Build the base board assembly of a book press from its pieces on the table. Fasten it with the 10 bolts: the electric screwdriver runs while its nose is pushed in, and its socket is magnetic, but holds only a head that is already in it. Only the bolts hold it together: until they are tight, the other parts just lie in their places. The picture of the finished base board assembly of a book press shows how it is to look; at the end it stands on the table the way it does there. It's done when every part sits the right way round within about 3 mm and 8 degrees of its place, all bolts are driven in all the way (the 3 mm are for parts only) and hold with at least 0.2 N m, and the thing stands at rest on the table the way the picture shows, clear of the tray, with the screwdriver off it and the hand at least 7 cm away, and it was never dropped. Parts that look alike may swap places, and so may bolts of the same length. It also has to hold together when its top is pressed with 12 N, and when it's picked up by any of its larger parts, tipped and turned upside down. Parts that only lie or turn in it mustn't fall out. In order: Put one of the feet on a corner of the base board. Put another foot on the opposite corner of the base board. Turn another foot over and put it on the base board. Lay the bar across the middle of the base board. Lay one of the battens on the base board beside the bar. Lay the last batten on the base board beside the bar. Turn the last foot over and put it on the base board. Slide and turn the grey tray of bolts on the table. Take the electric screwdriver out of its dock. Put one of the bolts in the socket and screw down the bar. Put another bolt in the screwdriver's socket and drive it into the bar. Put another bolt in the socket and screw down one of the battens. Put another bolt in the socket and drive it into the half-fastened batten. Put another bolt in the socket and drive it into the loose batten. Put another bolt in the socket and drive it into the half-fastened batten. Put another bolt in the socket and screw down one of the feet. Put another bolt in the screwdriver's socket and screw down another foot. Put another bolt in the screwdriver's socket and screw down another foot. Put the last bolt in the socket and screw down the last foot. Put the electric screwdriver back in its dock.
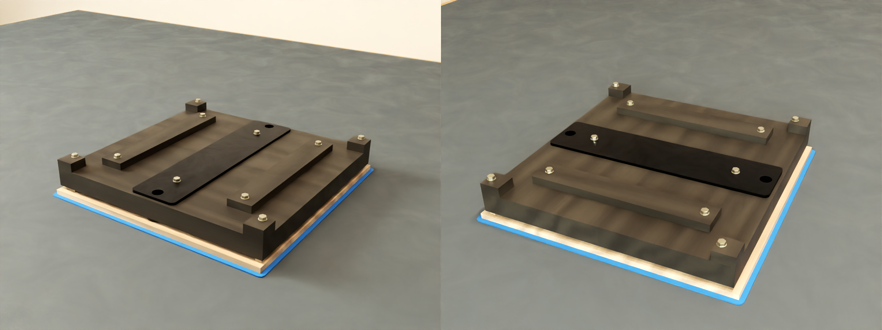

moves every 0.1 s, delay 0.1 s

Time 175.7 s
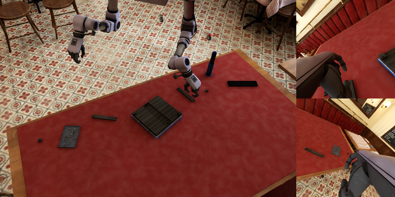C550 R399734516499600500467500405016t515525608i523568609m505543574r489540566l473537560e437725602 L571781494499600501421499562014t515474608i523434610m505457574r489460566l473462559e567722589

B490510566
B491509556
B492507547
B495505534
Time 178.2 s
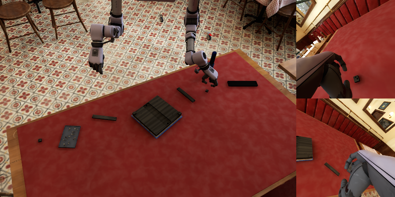C550 R431734496499600500493499400016t515525608i523568609m505543574r489540566l473537560e445725589 L601789519499600501408499539014t515474608i523434610m505457574r489460566l473462559e572723609

hold
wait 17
L499505498
L499512496
L498517494
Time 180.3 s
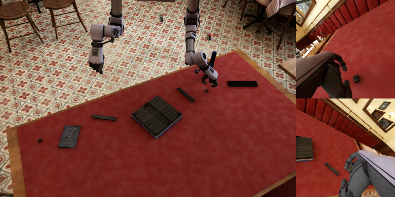C550 R431734496499600500493499400016t515525608i523568609m505543574r489540566l473537560e445725589 L601791519499600501408499539014t515474608i523434610m505457574r489460566l473462559e572723608

L498520494
L498519495
L499514498
L500510499
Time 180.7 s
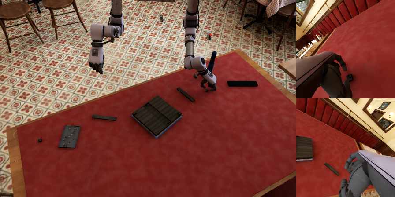C550 R431734496499600499493499400016t515525608i523568609m505543574r489540566l473537560e445725589 L601799517499600501408499539014t515474608i523434610m505457574r489460566l473462559e571724604

L500508500
L500505500
L500504501t500499500i500501500
L500502500t500495500i499504500
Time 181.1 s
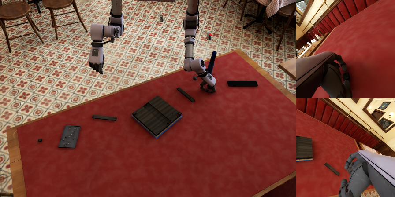C550 R431734496499600499493499400016t515525608i523568609m505543574r489540566l473537560e445725589 L601802517499600501408499539014t515474608i523434610m505457574r489460566l473462559e571724602

Li499505500
Li499505500
Lt500498500i499505500
Li499505500
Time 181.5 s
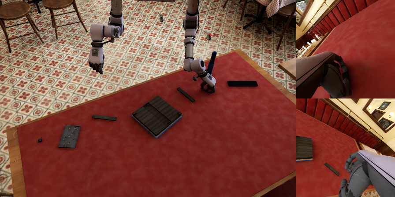C550 R431734496499600499493499400016t515525608i523568609m505543574r489540566l473537560e445725589 L600803516499600501408499539007t515470608i522439610m505457574r489460566l473462559e571724602

Lt501501499i500502499
Lt501495497i499505496m500500498r500500498l500500498
Lt502490495i500510493m500500497r500500497
Lt501488495i499511494m500500497r500500497l500500497
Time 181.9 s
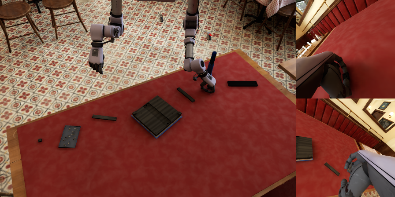C550 R431734496499600500493499400016t515525608i523568609m505543574r489540566l473537560e445725589 L600803517499600501408499539006t515470608i522442609m505456573r489460566l473462559e571724602

Lt502487496i499512494m500500497r500500497
Lt502487495m500500497r500500497l500500498
Li499513493m500500497r500500497l500500498
Lm500500497r500500497l500500498
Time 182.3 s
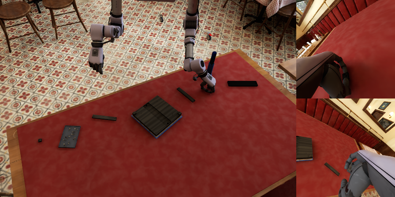C550 R431734496499600500493499400016t515525608i523568609m505543574r489540566l473537560e445725589 L600803517499600501408499539004t515469608i522442609m505456569r489460561l473462556e571724602

Lm500500497r500499497l500499498
Lm500500497l500499498
Lm500500497r500499498l500499498
Lm500499498r500499498l500499498
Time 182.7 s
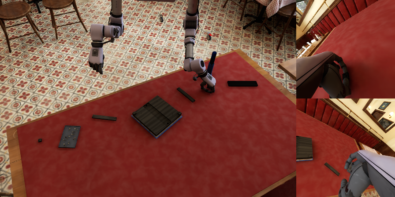C550 R431734496499600500493499400016t515525608i523568609m505543574r489540566l473537560e445725589 L601803517499600501408499539005t515469608i522442610m505456565r488459558l473461553e571724602

hold
R503500499499499499500 L500496500m500499499r500498499l500499499
R506501498498497497500 L500491500
R510502496496495494500 L500486500
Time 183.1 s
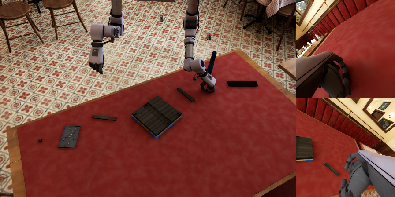C550 R431734496499600499493499400016t515525608i523568609m505543574r489540566l473537560e445725589 L600802517499600501408499539005t515469608i522442610m505455563r488458556l472460551e571724602

R514503495494494492500 L500482500
R518504493492492490500 L498474499500500501500
R522504491491490489500 L496466497499501503500
R523504491490489488500 L486466492497503509500
